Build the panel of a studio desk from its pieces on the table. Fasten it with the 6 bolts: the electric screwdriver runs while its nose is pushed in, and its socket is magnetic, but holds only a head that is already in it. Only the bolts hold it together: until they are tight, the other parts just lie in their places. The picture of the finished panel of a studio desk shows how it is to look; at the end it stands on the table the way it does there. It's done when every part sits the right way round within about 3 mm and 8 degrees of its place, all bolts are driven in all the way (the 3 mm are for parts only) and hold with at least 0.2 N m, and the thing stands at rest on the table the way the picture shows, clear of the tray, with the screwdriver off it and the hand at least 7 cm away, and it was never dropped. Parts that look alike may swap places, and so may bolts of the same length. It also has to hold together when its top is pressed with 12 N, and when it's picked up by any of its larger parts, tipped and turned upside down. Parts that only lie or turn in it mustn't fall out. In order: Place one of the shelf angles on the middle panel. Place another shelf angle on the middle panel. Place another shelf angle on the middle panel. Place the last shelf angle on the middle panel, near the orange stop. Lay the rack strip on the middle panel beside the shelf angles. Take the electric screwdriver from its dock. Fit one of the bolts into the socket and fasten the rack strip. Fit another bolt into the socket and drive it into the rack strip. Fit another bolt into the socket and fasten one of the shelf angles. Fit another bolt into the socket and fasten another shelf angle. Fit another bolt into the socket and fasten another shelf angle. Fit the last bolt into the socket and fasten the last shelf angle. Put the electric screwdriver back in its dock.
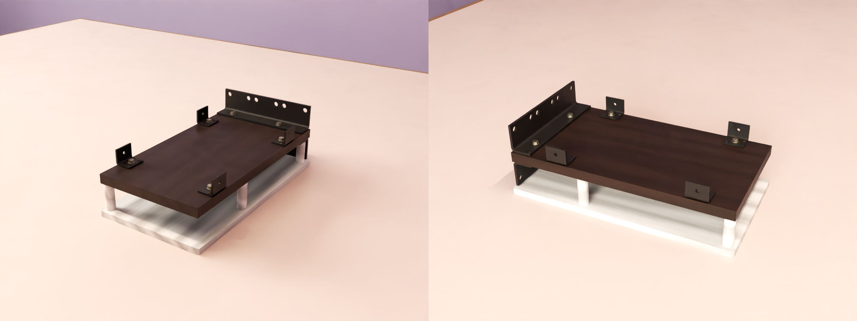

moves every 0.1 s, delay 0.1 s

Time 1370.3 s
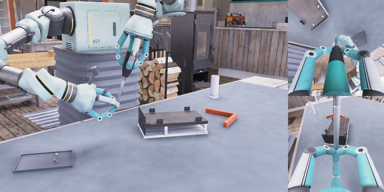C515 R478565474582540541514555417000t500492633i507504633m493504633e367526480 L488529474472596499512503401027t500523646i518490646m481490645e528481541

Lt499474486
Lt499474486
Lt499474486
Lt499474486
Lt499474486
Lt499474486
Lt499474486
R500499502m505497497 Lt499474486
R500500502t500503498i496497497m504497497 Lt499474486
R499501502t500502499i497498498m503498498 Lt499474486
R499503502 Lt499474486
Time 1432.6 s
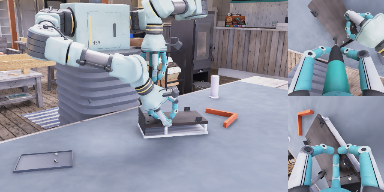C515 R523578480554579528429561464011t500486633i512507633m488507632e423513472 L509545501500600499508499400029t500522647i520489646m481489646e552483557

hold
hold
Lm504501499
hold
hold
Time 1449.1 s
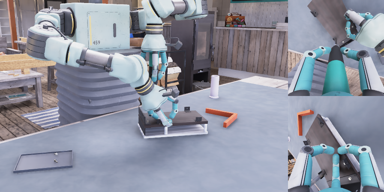C515 R523578480554579528429561464011t500486633i512507633m488507633e423513471 L509545501500600499508499400028t500522647i519488647m481489646e552483557

hold
hold
hold
hold
hold
Rm499508504
hold
hold
hold
hold
Li496502499
hold
Lm504501498
Li496502498
hold
Rm498508503
hold
hold
hold
hold
hold
hold
hold
hold
hold
hold
hold
hold
Lm503502499
hold
Rm499508504
hold
hold
hold
hold
hold
hold
hold
hold
hold
hold
Lm504501499
Rm498508503
hold
hold
hold
hold
hold
hold
hold
hold
hold
hold
Lm504502499
hold
hold
hold
Rm499508504
hold
hold
hold
hold
hold
Rm498508504 Lm504502498
hold
hold
hold
hold
hold
hold
hold
hold
hold
Rm498508503
hold
hold
hold
hold
hold
hold
hold
hold
hold
Rm498508504
hold
hold
hold
hold
hold
hold
hold
hold
hold
hold
Rm499508504
hold
hold
hold
hold
hold
hold
hold
hold
hold
Rm498508503
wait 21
Rm499508504
hold
hold
hold
Rm498508504
hold
hold
hold
hold
hold
hold
hold
hold
hold
hold
Rm498508503
hold
hold
hold
hold
hold
hold
hold
hold
hold
hold
Rm498508504
hold
hold
hold
hold
hold
hold
hold
hold
hold
hold
Lt500497499
hold
hold
hold
hold
hold
hold
Rm499508504
hold
hold
hold
hold
hold
hold
Lt500496499i495503498m505503498
Lt500488495i486509493m514508493
Rm498508503 Lt500480490i475515485m524514485
L500500502t500474486i469518478m530517478
L500499502
L500497502
L500494502
L501485502
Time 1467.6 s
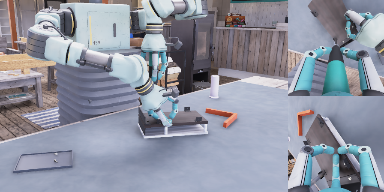C515 R523578480554579528429561464011t500486633i512507633m488507633e423513471 L509545502500600499508499400025t500520646i518489646m482490645e552483557

L501475501
L500471501
Rt500498500i502501500m497509504 L499477501
R499500501m496509504 L499486501
R499495501t500498500i502501500
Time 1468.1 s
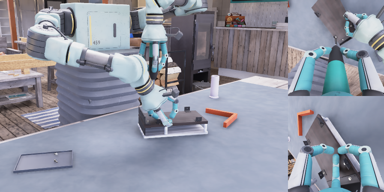C515 R523578480554579528429561464013t500485633i513507633m488507633e423513471 L509536502500600499508499400025t500520646i518489646m482490645e552477558

R496485499501503501500
R491477497504508504500m496507503
R483476491508516508500m498502500 L499497502m530516479
R476484487512523512500m501495497
R472492483514528515500m502493497
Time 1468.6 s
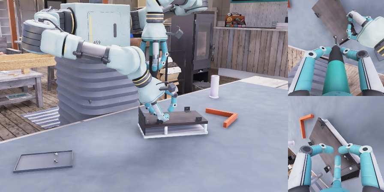C515 R519571477552581526422558477020t500484633i514508633m484515636e421508470 L509535501500600500508500400025t500520646i518489646m482490645e551476558

R471496482514530516500m502494498
R471498483514531516500
R471497483513531515500t500501500i499500500m502498499
R471497483512532515500
R471496483512532514500
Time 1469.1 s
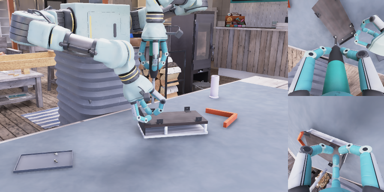C515 R506571469544587522411537528015t500484633i514508633m486508633e414502469 L509535501500600500508500400025t500520646i518489646m482490645e551476558

R471496483511533514500
R470497483511533514500
R470497484510533514500
R470498484509534514500
R471497483508534513500
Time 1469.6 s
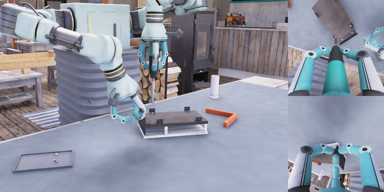C515 R492570460534592518433511574014t500485633i513508633m487508633e407497468 L509535501500600500508500400025t500520646i518489646m482490645e551476558

R470498483507534513500t500501500i499499500e492489500
R469497483507535512500t500502499i497498498m503498498 Li469517478e500502499
R469497484506535512500t500501500i499499500m501500500e492490501
R469500484505535511500
R472496484504535511500m499500501
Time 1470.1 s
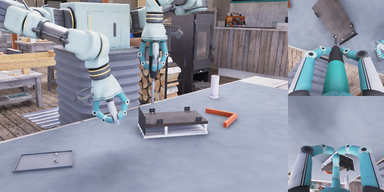C515 R478570452524596513481492598011t500486632i511507632m489507632e401493468 L509536502500600500508500400025t500520646i518489646m482490645e552477558

R472496483504536511500
R471497483503536510500
R471497482503536510500
R470496482502536510500
R470497482501536509500t500501500m501500500
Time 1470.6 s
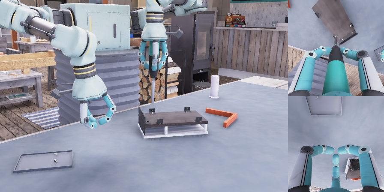C515 R465569443514599507537488592012t500486633i512507633m488507633e396489469 L509535501500600500508500400025t500520646i518489646m482490645e551477558

R470497482500536509500
R470500482499536508500
R470504482499535508500
R472509484498530506500
R477512486498524505500
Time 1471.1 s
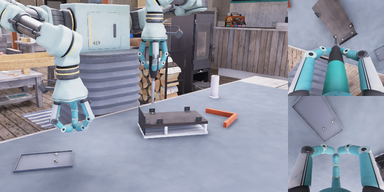C515 R451570434504600503582495558010t500487633i512507633m489507632e392488470 L509535501500600500508500400025t500520646i518489646m482490645e551477558

R482516489498515503500
R486519492499509502500
R488523494e505513498
R489524495
R491521496
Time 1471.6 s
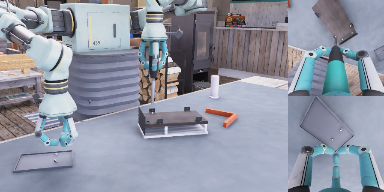C515 R443579429500600501591499541010t500487633i512507633m489507632e391493469 L509535501500600500508500400025t500520646i518489646m482490645e551477558

R493518497
R496511499
hold
hold
hold
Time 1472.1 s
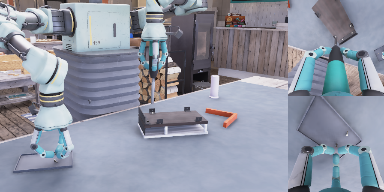C515 R441586428500600501591499541010t500487633i512507633m489507632e391497469 L509535501500600500508500400025t500520646i518489646m482490645e552477558

hold
hold
hold
hold
Lm530515479
hold
hold
hold
hold
hold
hold
hold
hold
Li469517478
hold
hold
hold
hold
hold
hold
hold
hold
hold
hold
hold
hold
hold
hold
hold
hold
hold
hold
hold
hold
hold
hold
hold
hold
hold
hold
hold
hold
hold
hold
hold
Li469516478
hold
hold
Li469517478m531515479
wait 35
Li468516477
hold
hold
Lt500476487
hold
hold
hold
R500502502
R500506502
R501510502
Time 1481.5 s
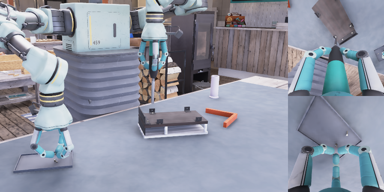C515 R441586428500600500591500541010t500487633i512507633m489507632e391497469 L509535501500600500508500400025t500519646i518488646m482490645e552477558

R502510501
R502509501
R501507501
hold
hold
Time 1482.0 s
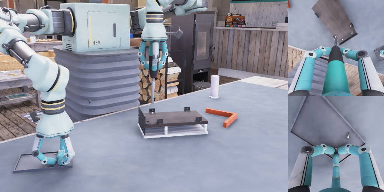C515 R442591428500600501591500541010t500487633i512507633m489507632e393500469 L509535501500600500508500400025t500519646i518488646m482490645e552477558

Rm499500500
Rt500505500i496498500m504498500
hold
Ri496498500m504498500
Rt500504500i496498500m504498500
Rt500504500i496498500m504497500
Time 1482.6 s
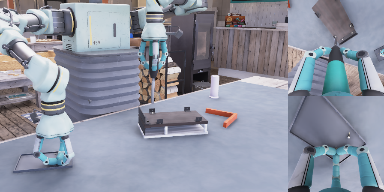C515 R442591428500600500591500541002t500492632i508505632m492505632e393500469 L509535501500600500508500400025t500519646i518488646m482490645e551477558

Rt500502500i499500500m502499500
Rt500501498i497498497m502498497
Rt500503497i496497496m504497496
hold
Rt500504498i495497497m505497497
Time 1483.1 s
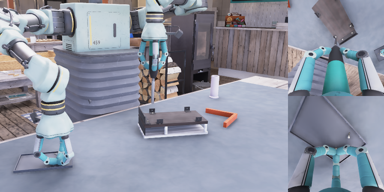C515 R442591427500600500591499541000t500492632i507504632m493504632e393500469 L509535501500600500508500400025t500519646i518488646m482490645e551477558

Li469517477m531514479
hold
hold
Lm531515479
Li468517477
hold
hold
Ri495497496
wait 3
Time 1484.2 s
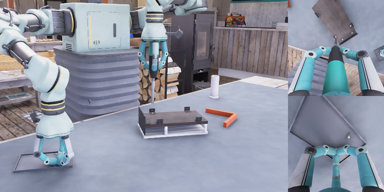C515 R442591427500600500591500541000t500493633i507504633m493504633e393500469 L509535501500600500508500400025t500519646i518489646m483489645e551477558

Rt500503498
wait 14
Ri494496496
Rt500503499
hold
hold
hold
hold
Ri494496495 Li468516477
hold
R499494502 Lt500477487
R499487502
R502475505
R506465510
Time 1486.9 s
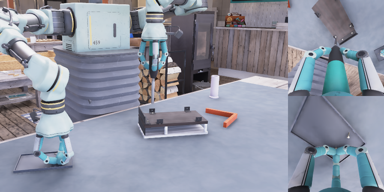C515 R441590428500600501591500541000t500493633i507504633m494504633e392499469 L509535501500600500508500400025t500519646i518488646m482489645e551477558

R513457519500499500500
R518453526500496500500
R520458529501486497500
R519468527502475493500
R517480523503467491500
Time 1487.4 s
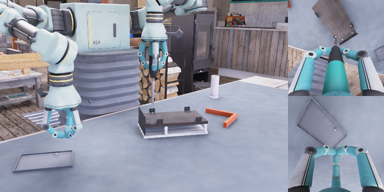C515 R447572435501600500589499546000t500493633i507504633m494504633e390488470 L509535502500600500508500400025t500519646i518488646m482489645e552477558

R515487519502463489500
R513491517501462489500
R511493516500463488500
R510494515498463488500
R509495515497463487500
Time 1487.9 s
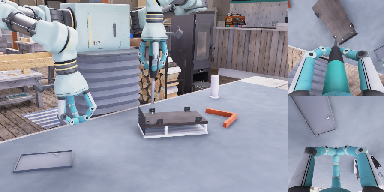C515 R454566444515599507550486585000t500493633i507504633m494504633e385488471 L509535501500600500508500400025t500519646i518488646m482489645e551477558

R509496514496464486500e493506501
R509497514496464486500
R508498512494465485500
R508498512493465485500
R508499513492465484500
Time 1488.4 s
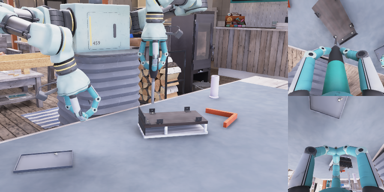C515 R459565449530594514493487599000t500493633i507504633m494504633e380491472 L509535501500600500508500400025t500519646i518488646m482489645e551477558

R508498513491465484500
R508499513490466483500
R508498512489467483500
R507499512488467482500
R508499512487468482500
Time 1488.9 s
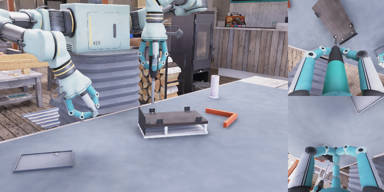C515 R463565455543588521443509582000t500493633i507504633m494504633e375496473 L509535501500600500508500400025t500519646i518488646m482489645e551477558

R507500512486469481500
R507499512485469481500
R507499512484470480500 Li468517477
R508498513483471480500i494496494
R508498513482472480500
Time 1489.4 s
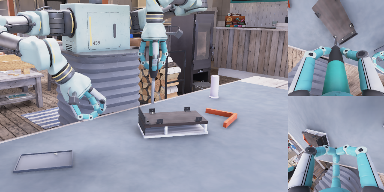C515 R466565460556578527419543541000t500493633i507504633m494504633e372502474 L509535501500600500508500400025t500519646i518488646m482489645e551477558

R508499513481472480500e498512502
R508499512481473479500
R508500512480474478500
R508500511479475478500 L498496499500500501500
R508500511478476478500 L496491495499500502500
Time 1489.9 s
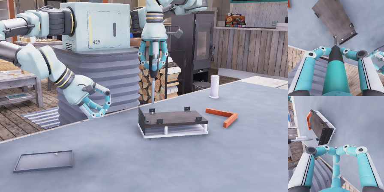C515 R470565465566567533431572490000t500493633i507504633m494504633e369508475 L509535501500600500508500400025t500519646i518489646m482489645e552477558

R509499512478477477500 L490483486499500505500
R508499513477478477500i493496494 L484477478499500508500
R508499513477479477500t500502499 L478471470499500511500
R508499513476480477500 L476468464498500512500
R508499513476481476500 L474466462498500512500
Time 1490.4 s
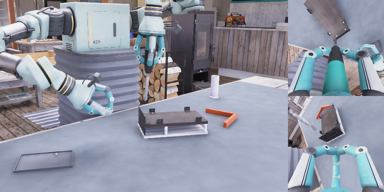C515 R474565470575554537470578445000t500493633i507504633m494504633e367516477 L503529494491600499508500400025t500519646i518489646m482489645e546475554

R508499513475482477500 L473467463498500512500
R507499511479485480500 L475478469498500511500
R505498508484489485500 L480493477499500508500
R503498505491494491500e503506500 L487507486499500505500
L492511494
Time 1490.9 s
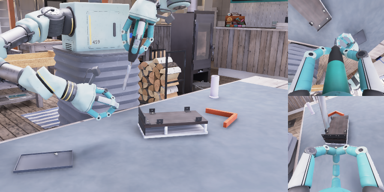C515 R477565474581542540510558419000t500493633i507504633m494504633e367525480 L492518478474597497508499400025t500519646i518489646m482489645e532474545

R501498502 L497508500
L499503502
hold
hold
hold
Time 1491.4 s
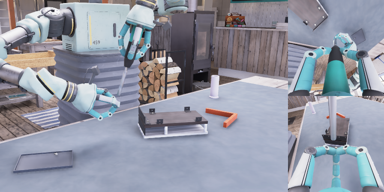C515 R478565474582540541514555417000t500493633i507504633m494504633e367524479 L489522476472596497508499400025t500519646i518489646m482489645e530477543

hold
R500499502499500500500
hold
hold
hold
hold
hold
hold
hold
hold
hold
hold
Li468516477
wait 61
Lt499477488
hold
hold
hold
Li467516476
hold
hold
hold
hold
hold
Li468517476
hold
hold
hold
